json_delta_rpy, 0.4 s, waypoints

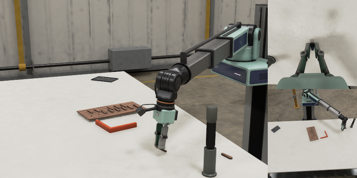R 750 576 43, 13 1 -99, 8 -100 0, 14. Base. Camera 1272 1816 601, -31 -91 -26, -95 33 -1

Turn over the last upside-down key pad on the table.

{"arm": {"position": {"x": -4.2, "y": -0.8, "z": 5.8}, "rotation": {"roll": 3.8, "pitch": -41.1, "yaw": -1.2}, "grip": 0.00}, "base": {"forward": 0.0, "left": -0.6, "turn_left": 0.0}}
